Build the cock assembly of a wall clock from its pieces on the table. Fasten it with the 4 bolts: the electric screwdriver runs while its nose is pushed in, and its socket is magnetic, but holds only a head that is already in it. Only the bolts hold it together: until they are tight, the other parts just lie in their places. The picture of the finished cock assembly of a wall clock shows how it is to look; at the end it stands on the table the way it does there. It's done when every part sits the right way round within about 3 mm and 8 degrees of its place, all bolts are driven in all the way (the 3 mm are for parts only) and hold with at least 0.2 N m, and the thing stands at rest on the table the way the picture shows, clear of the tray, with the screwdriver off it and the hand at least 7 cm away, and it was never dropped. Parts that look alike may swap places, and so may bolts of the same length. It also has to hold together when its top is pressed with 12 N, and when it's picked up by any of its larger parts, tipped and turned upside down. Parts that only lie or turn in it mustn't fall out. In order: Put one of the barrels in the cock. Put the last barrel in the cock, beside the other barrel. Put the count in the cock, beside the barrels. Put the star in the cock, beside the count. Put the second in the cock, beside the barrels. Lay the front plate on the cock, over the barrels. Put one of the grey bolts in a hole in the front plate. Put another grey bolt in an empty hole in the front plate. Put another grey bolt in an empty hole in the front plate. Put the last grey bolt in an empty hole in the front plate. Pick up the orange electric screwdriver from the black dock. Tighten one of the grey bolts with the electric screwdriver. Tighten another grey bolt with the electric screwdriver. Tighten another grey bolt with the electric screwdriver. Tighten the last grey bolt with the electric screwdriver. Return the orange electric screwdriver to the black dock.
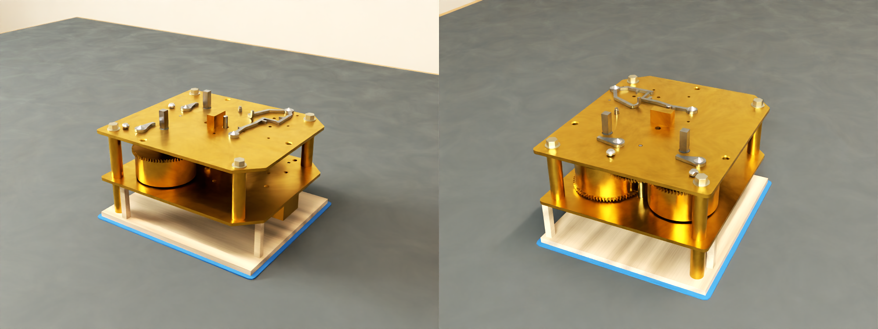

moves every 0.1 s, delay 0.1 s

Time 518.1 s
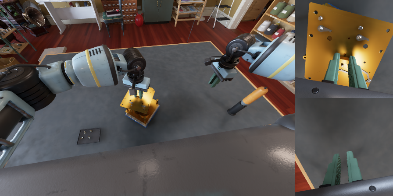C555 R588608341500600500488500599013e631549276 L490613325500600500407500536018e423552287

L507509497500511500500
L504510499
L501507500500501500500
L500504499
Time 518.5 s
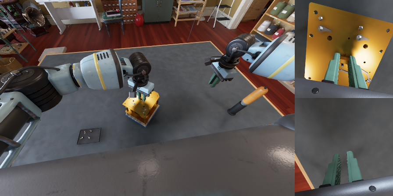C555 R588608341500600500488500599013e631549276 L494617324500600500415500552018e426554287

hold
hold
hold
hold
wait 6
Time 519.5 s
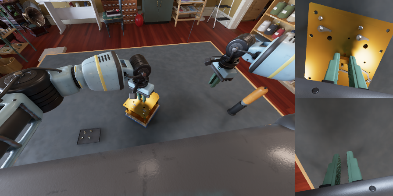C555 R588608341500600500488500599013e631549276 L494619323500600500415500553018e426555287

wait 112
L500499500
L501500500
L501502499501501500500
hold
hold
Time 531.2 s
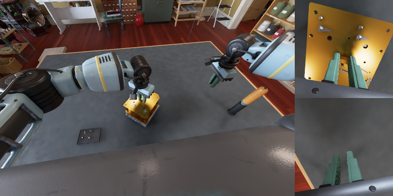C555 R588608341500600500488500599013e631549276 L494620323500600500415500553018e426555287

hold
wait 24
L500498501499499500500
hold
hold
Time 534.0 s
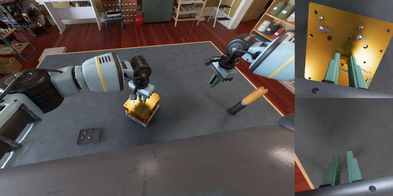C555 R588608341500600500488500599013e631549276 L494620323500600500415500553018e426555287

hold
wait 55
L500500500
L499501500
hold
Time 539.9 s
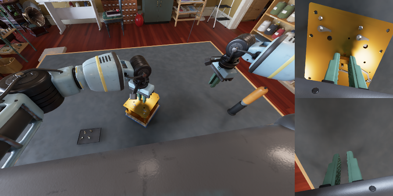C555 R588608341500600500488500599013e631549276 L494620324500600500415500553018e427555287

L500499500501500501500
hold
hold
hold
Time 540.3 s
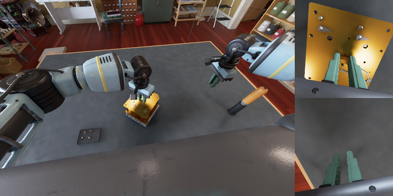C555 R588608341500600500488500599013e631549276 L494620324500600500415500553018e427555287

hold
hold
L500499500
L500497500
L500496500
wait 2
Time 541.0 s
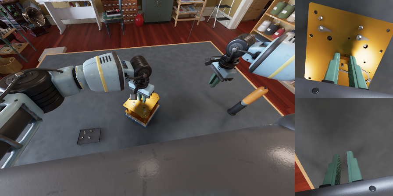C555 R588608341500600500488500599013e631549276 L494620324499600500415499553018e427555287

hold
hold
hold
hold
L500498499
hold
hold
L500498500
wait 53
L501499499500500499500
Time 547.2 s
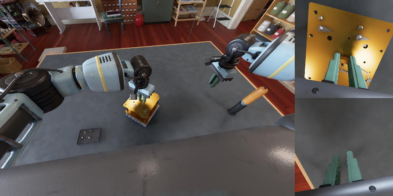C555 R588608341500600500488500599013e631549276 L494620324499600500415499553018e427555287

hold
hold
hold
hold
hold
hold
hold
hold
L500498500
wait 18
L500499500
L500501500
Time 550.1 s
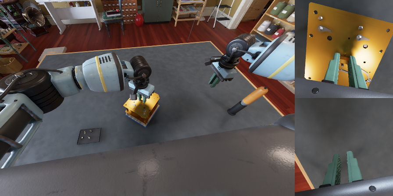C555 R588608341500600500488500599013e631549276 L494620323500600500415500553018e426555287

hold
hold
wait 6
L500499500
L500500499
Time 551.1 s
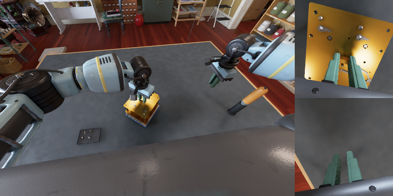C555 R588608341500600500488500599013e631549276 L494621323500600500415500553018e426556287

L500502499
L501505499
L501505500
L500504500
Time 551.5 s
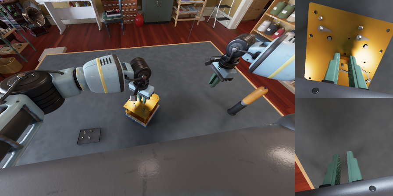C555 R588608341500600500488500599013e631549276 L494622323500600500415500553018e427557287

hold
L500500500
hold
hold
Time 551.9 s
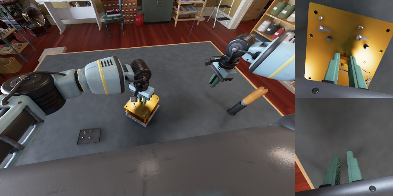C555 R588608341500600500488500599013e631549276 L494624323500600500415500553018e427557287

hold
hold
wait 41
L499499500
hold
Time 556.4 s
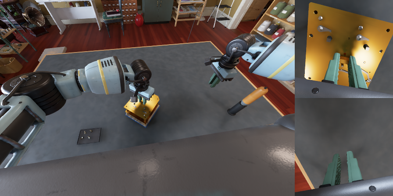C555 R588608341500600500488500599013e631549276 L494624323500600500415500553018e427557287

hold
hold
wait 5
L500500500
L500503500
